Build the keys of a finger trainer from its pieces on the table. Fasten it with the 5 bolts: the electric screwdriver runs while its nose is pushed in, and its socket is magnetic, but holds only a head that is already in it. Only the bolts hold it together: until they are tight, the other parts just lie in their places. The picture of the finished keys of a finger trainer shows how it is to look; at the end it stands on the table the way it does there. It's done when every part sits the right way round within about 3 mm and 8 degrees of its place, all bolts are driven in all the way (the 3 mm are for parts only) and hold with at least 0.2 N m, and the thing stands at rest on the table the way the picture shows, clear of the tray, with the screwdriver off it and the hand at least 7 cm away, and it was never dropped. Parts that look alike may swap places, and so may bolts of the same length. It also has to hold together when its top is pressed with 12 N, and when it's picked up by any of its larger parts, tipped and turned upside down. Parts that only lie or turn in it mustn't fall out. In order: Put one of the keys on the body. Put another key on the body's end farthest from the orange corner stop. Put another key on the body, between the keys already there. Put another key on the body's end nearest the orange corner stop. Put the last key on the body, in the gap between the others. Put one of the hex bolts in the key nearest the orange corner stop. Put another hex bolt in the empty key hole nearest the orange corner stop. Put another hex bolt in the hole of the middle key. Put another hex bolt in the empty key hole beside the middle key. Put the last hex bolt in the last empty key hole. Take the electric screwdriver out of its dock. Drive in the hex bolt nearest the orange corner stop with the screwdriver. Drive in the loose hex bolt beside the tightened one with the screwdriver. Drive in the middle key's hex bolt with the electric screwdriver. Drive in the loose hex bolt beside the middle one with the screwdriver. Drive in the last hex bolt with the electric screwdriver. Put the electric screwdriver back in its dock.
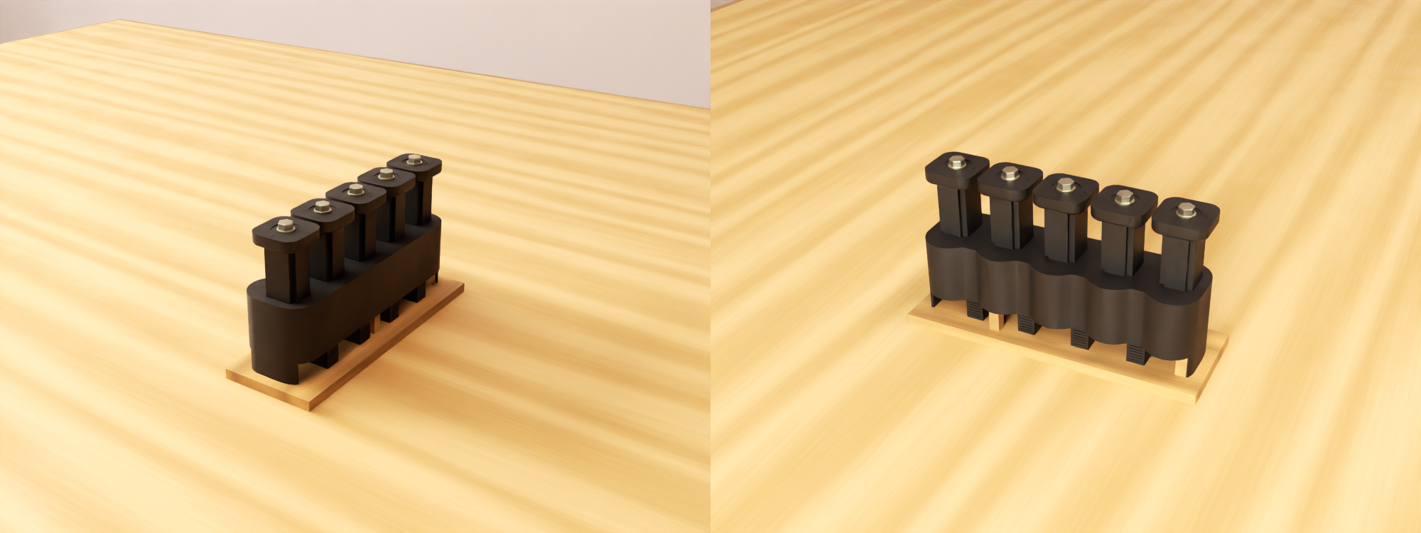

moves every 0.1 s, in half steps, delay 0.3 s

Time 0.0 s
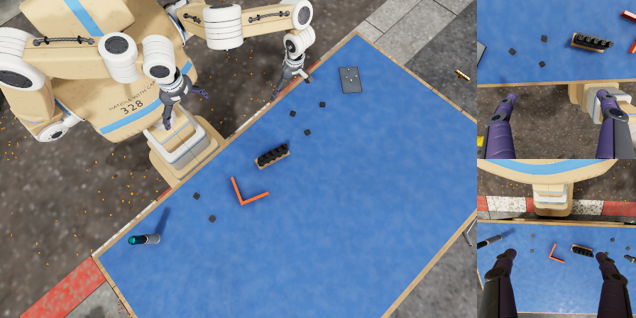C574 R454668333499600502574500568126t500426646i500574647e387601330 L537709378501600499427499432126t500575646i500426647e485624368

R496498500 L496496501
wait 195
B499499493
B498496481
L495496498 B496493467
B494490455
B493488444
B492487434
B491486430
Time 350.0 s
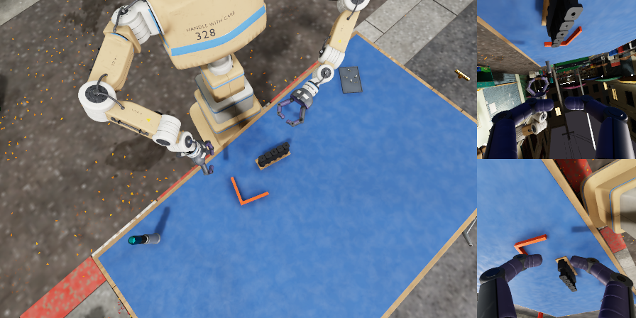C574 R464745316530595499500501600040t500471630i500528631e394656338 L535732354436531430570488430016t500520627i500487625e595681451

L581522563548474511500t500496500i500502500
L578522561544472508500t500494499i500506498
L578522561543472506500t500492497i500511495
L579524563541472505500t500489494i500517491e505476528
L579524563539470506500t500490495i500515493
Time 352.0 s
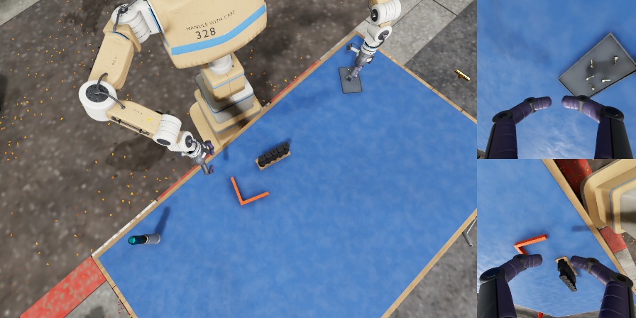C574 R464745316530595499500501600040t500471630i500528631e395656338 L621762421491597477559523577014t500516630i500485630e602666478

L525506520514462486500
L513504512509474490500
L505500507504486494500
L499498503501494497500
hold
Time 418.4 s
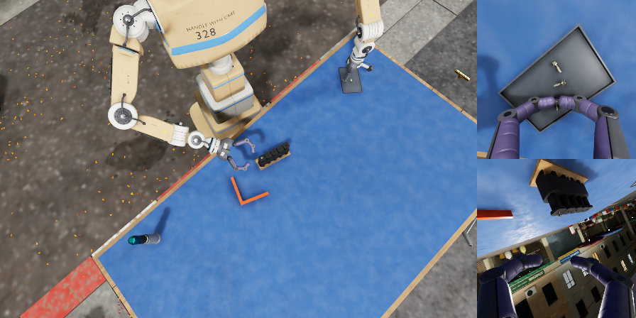C574 R503745318592532476536459584040t500471630i500528631e391694346 L624784434506600495446499416003t500510629i500491630e601674471

Lt500498499
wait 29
Lt500499500
hold
Lt500498499i500504498
hold
hold
hold
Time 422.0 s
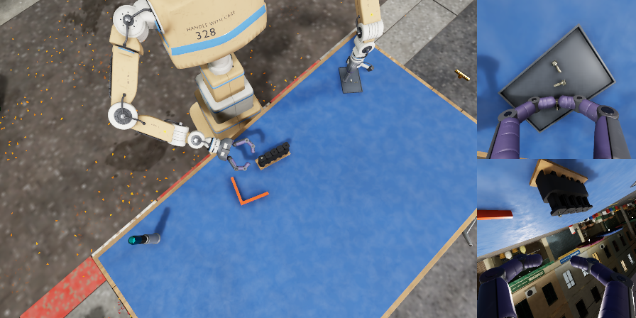C574 R503745318592532476536459584040t500471630i500528631e391694346 L624784434506600495446499416003t500511630i500491630e601674471

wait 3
L496494501
L496492501
L498490501
L498486501
L496480500500490500500
L491474495498474501500
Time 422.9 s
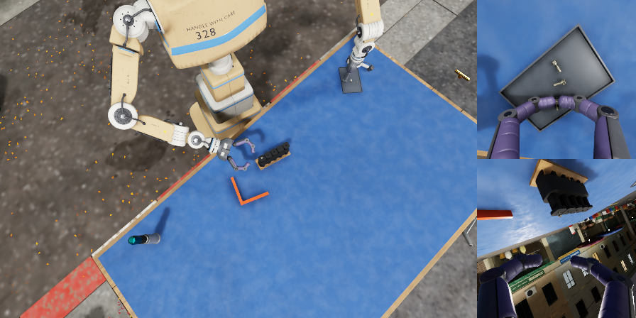C574 R503745318592532476536459584040t500471630i500528631e391694346 L624784434506600495446499416003t500511630i500491630e601673471

L486470491498456501500
L483468485497440503500
L479470480497426503500
L474470478497416503500
L468472474497414503500
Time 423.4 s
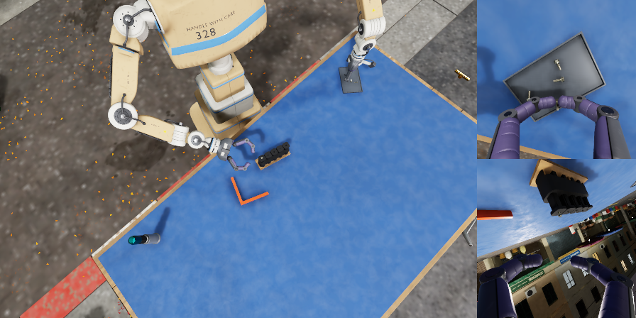C574 R503745318592532476536459584040t500471630i500528631e391694346 L623779433507600495462498407003t500511630i500491630e601671473

L467476470497414503500
L465478466496412501500
L462478464496414501500
L458476461495412504500
L455476458495412504500
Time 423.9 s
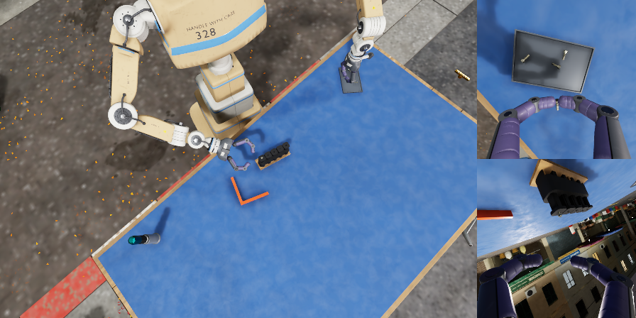C574 R503745318592532476536459584040t500471630i500528631e391694346 L617772427507600497537495407003t500511630i500491630e601671473

L451476457495412504500
L450476455497412503500
L448476450497412503500
L446478446495412504500e485502441
L446480446495412504500e482490438
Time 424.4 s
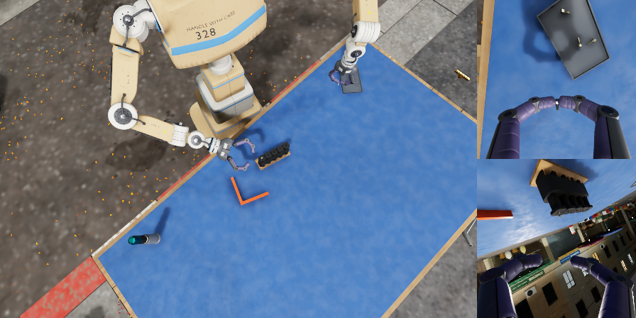C574 R503745318592532476536459584040t500471630i500528631e391694346 L606766416506600498593493464003t500511630i500491630e601672466

L446480444495412504500e479484431
L442480441495412504500e476480428
L438480441495412504500e472484429
L440480440494412507500e468488435
L440484440492412507500e466494440
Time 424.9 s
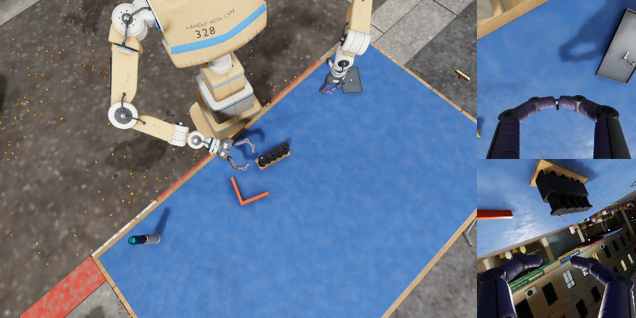C574 R503745318592532476536459584040t500471630i500528631e392694346 L591761402505600498590497544003t500511630i500491630e597671451

L440484440490414508500e465492445
L441484444491416510500
L438480443489414511500
L437482445490416513500
L437484443487422516500
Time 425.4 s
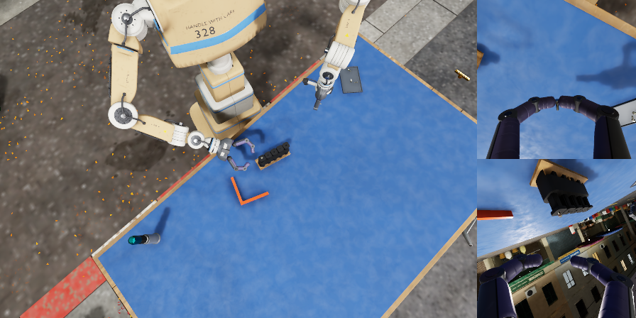C574 R503745318592532476536459584040t500471630i500528631e392694346 L574757385502600495530505595003t500511630i500491630e589667435

L437486445484432519500
L437486443477442524500
L437486439472452526500
L440488440467464526500
L438490441464472527500
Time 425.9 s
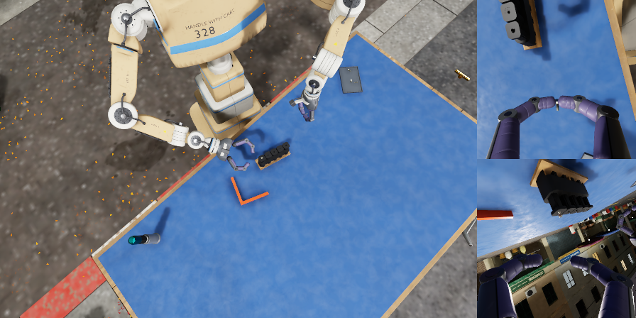C574 R503745318592532476536459584040t500471630i500528631e392693346 L557753368495598483456513589003t500511630i500491630e581671426

L438494443462480528500e506548521
L439496445459488527500
L442498446458494525500
L449498447456498524500
L456502453455500522500
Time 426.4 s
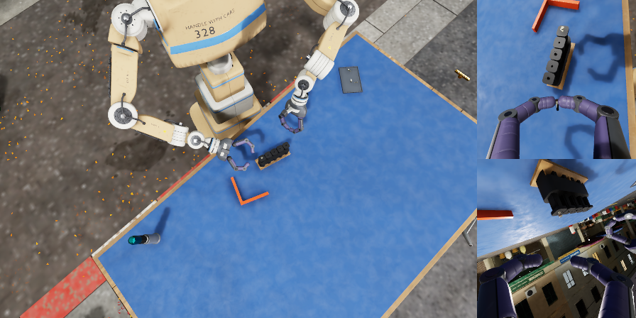C574 R503745318592532476536459584040t500471630i500528631e391694346 L540750350482586453426520564003t500511630i500491630e580681428

L460504460454502520500e482560524
L463508465454502520500
L469512469454502520500
L473518476457502517500
L480520482460502514500
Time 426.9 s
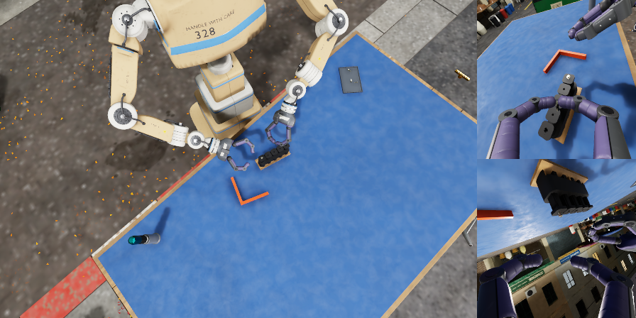C574 R503745318592532476536459584040t500471630i500528631e391694346 L525751335467557425419524554002t500510630i500491630e577697434

L485520489468502511500
L490522496477502507500i500503499
L496516501486500503500
L500510504
L500504504
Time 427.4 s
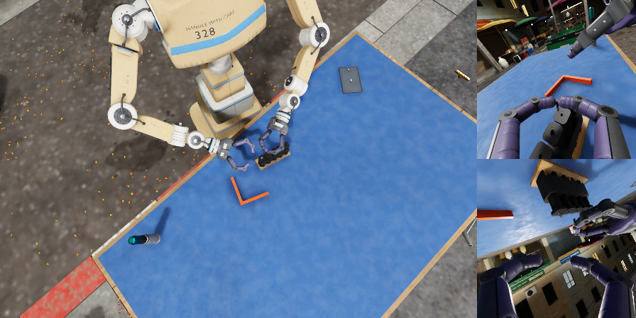C574 R503745318592532476536459584040t500471630i500528631e391694346 L519754328460526412416528547002t500510630i500492630e564712437

Li500503498
hold
hold
hold
hold
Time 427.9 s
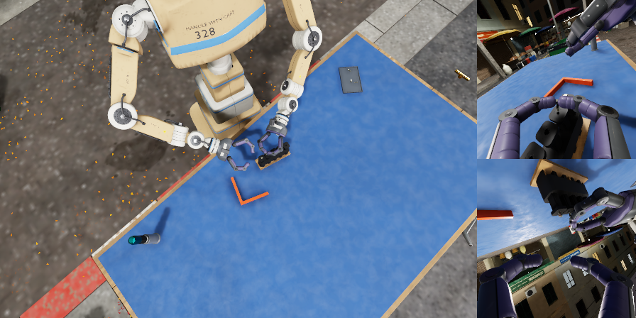C574 R503745318592532476536459584040t500471630i500528631e391694346 L518758327459517411416530545002t500510630i500492631e559715437

L501496502498500501500
hold
hold
hold
hold
hold
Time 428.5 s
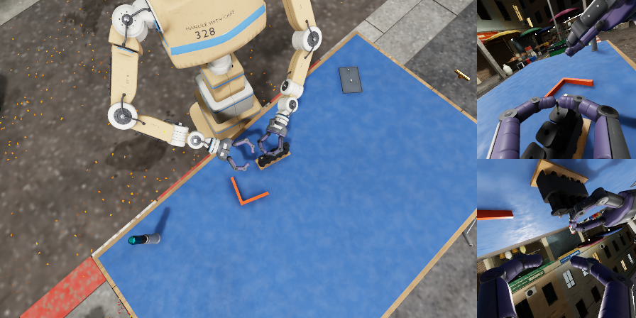C574 R503745318592532476536459584040t500471630i500528631e391694346 L518758327459517410416530544002t500510630i500492630e559715437

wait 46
L500498504498498501500
L500498506494496502500
L500498506489496504500
L500500506486496503500
L500498504490496502500
L501500504
L501500502498498501500
hold
